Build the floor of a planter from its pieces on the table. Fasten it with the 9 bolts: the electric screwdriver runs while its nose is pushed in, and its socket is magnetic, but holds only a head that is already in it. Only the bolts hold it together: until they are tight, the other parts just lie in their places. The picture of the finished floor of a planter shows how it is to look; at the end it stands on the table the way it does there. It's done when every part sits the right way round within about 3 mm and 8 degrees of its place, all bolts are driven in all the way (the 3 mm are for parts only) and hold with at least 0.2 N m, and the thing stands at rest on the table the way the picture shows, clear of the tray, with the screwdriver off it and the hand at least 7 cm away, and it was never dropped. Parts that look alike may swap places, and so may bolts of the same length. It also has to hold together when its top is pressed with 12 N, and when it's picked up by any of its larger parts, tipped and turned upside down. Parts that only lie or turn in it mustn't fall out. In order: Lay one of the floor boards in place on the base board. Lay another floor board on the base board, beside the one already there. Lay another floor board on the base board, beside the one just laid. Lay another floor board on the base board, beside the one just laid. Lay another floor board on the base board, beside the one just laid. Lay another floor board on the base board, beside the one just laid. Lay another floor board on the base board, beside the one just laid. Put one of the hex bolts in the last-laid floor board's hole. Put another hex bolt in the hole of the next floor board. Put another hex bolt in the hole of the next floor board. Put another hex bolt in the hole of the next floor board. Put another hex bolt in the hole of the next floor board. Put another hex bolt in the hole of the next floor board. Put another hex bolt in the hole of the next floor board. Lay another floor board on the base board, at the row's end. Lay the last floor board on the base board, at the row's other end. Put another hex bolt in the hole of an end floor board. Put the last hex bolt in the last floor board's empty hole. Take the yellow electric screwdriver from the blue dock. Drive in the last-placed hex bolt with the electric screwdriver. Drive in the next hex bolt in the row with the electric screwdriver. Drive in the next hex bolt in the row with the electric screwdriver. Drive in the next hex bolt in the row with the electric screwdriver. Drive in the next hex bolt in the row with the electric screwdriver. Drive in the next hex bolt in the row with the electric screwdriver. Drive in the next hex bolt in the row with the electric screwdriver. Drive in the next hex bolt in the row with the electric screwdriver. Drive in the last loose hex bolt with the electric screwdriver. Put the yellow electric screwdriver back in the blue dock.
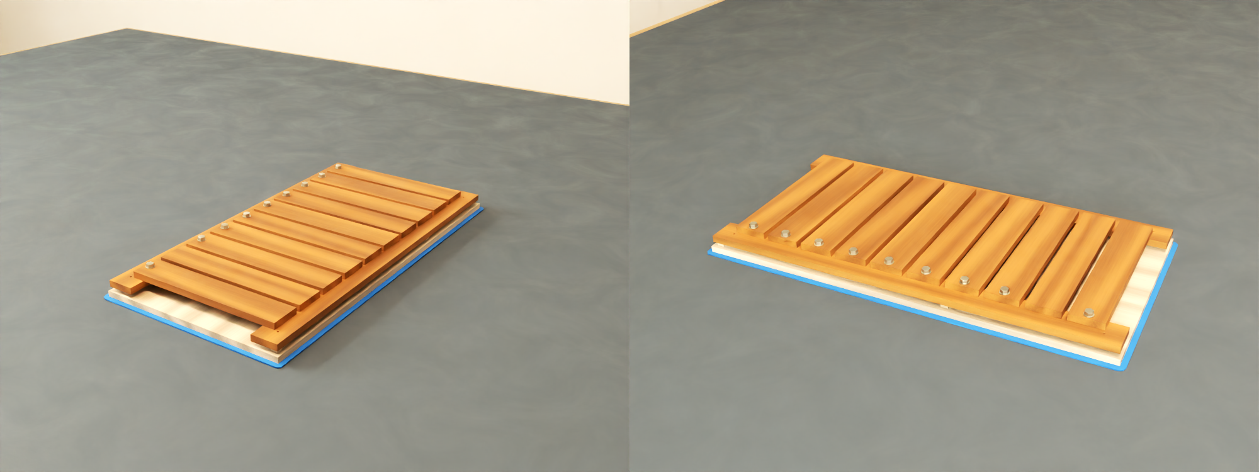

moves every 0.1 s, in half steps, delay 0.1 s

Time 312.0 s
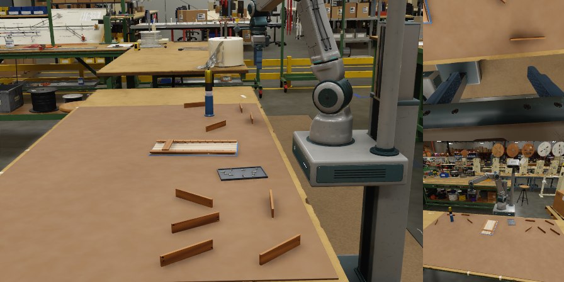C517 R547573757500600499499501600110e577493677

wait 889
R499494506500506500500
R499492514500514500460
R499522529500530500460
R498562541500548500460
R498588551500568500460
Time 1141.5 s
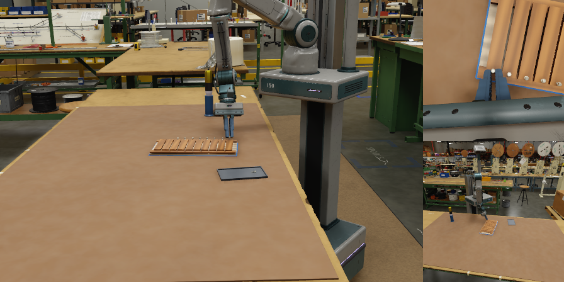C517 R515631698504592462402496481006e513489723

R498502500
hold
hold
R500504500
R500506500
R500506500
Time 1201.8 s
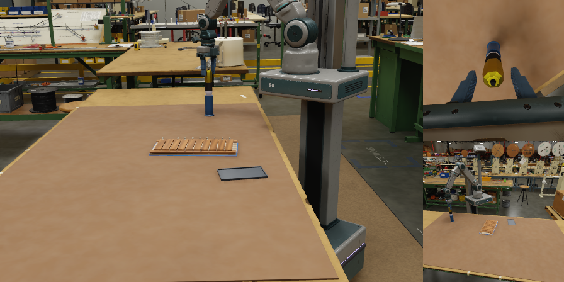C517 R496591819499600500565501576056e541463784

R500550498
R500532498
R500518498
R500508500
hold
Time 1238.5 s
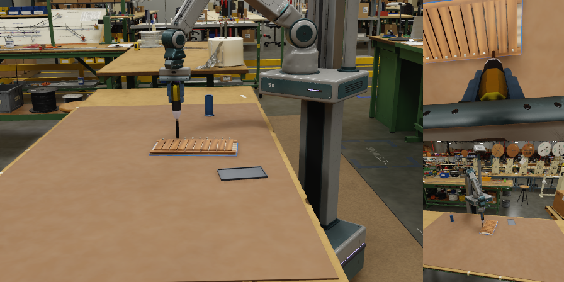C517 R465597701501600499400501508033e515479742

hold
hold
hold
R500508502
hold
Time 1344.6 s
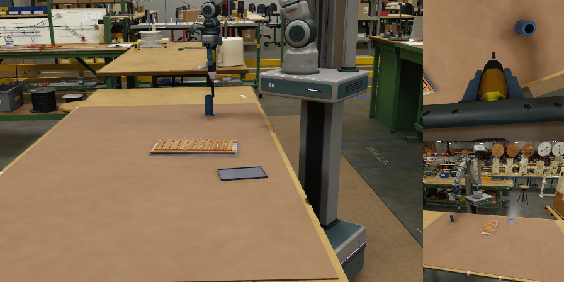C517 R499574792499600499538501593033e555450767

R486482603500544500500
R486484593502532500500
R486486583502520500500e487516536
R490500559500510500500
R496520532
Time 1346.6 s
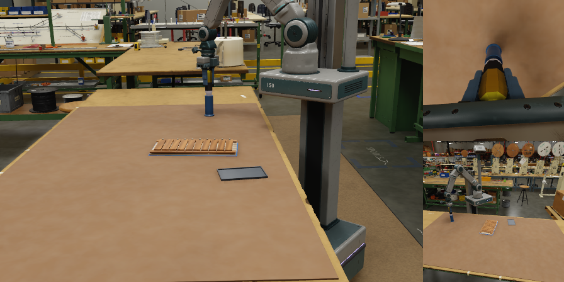C517 R495601819499600500564501576033e535469788

hold
hold
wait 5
R500502498500500500523
hold
hold
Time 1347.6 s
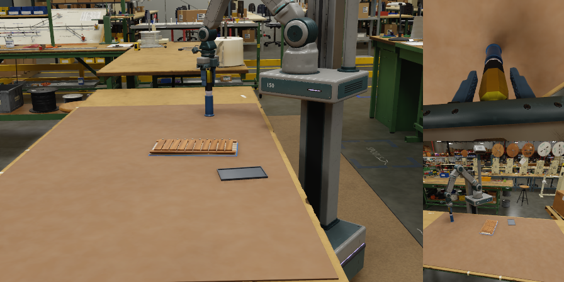C517 R496601819499600500564501576053e535469788

hold
hold
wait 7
R500494500
R502478500
R502456499
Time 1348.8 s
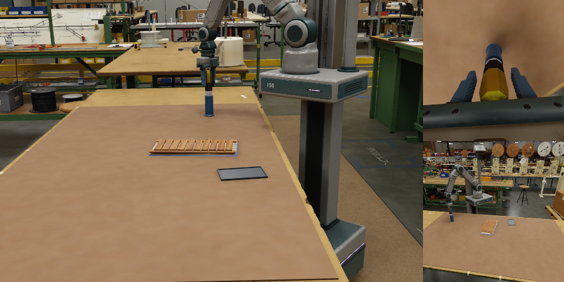C517 R495600819499600500564501576056e535469788

R502432499
R500418498
R498410500
R498414500
R498426500
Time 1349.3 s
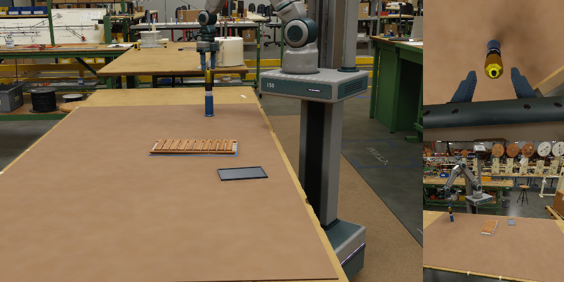C517 R496583818499600500564501577056e543460781

R500444500
R500464500e522488495
R500480500
R500490502
hold
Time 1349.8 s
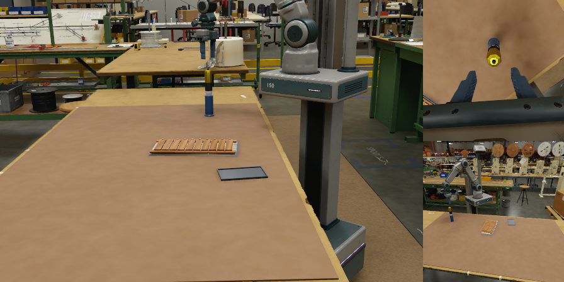C517 R496570818499600500564501576056e550455778

hold
R500500500
hold
hold
hold
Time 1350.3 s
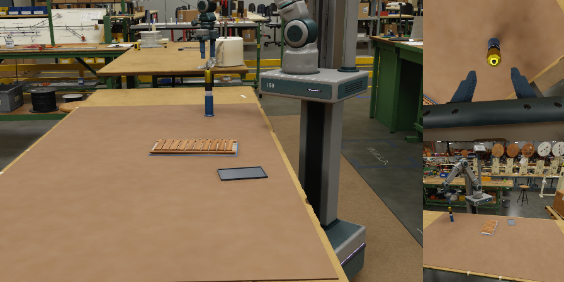C517 R495570818499600500564501576056e550455778

hold
hold
hold
hold
hold
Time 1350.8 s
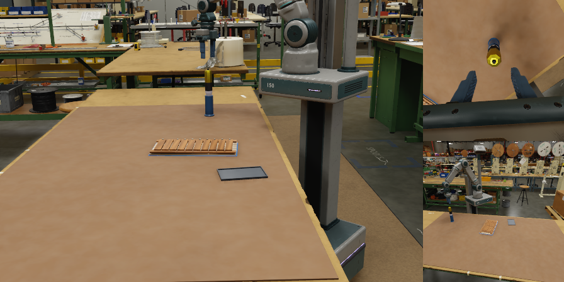C517 R495570818499600500564501576056e550455778

done
